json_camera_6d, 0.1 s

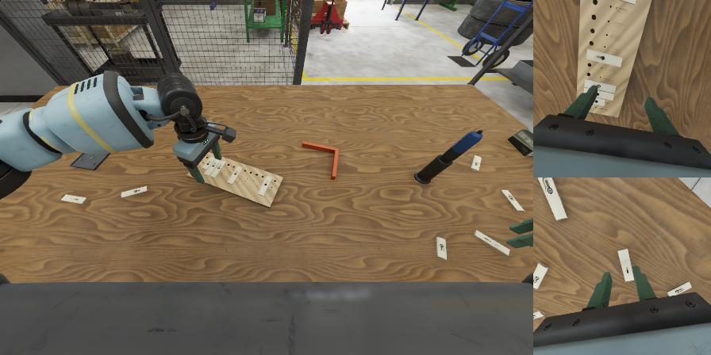R 606 141 429, 0 57 82, -71 58 -40, 37. L -164 -30 508, 0 57 82, -38 76 -53, 82. Base. Head 0 55. Camera 1248, 0 -57 -82
{"right": {"position": [0.606, 0.141, 0.429], "rotation": [0.704, 0.580, -0.410, -0.710, 0.578, -0.401], "gripper": 0.037}, "left": {"position": [-0.164, -0.030, 0.508], "rotation": [0.924, 0.314, -0.220, -0.383, 0.757, -0.529], "gripper": 0.082}, "base": [0.000, 0.000, 0.000], "head": [-0.001, 0.959]}

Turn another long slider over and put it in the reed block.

{"right": {"position": [0.601, 0.149, 0.440], "rotation": [0.704, 0.581, -0.408, -0.710, 0.576, -0.404], "gripper": 0.044}, "left": {"position": [-0.164, -0.030, 0.508], "rotation": [0.924, 0.314, -0.220, -0.383, 0.758, -0.528], "gripper": 0.082}, "base": [0.000, 0.000, 0.000], "head": [-0.002, 0.959]}
